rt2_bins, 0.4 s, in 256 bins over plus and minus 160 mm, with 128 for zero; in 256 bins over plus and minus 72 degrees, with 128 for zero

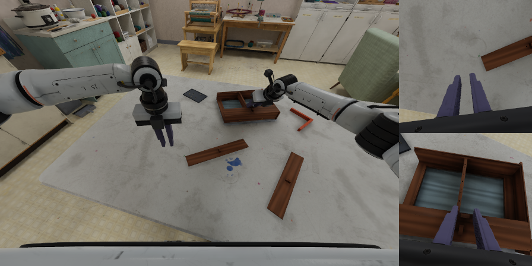R 748 -294 80, 58 7 -81, 13 -99 0, 32. L 440 120 148, 0 0 -100, 9 -100 0, 19. Base. Head 0 50. Camera 147 0 551, 64 0 -77, 0 -100 0

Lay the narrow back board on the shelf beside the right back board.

0 128 128 131 128 128 128 197 128 128 128 128 128 128 217 128 128 128 128 128
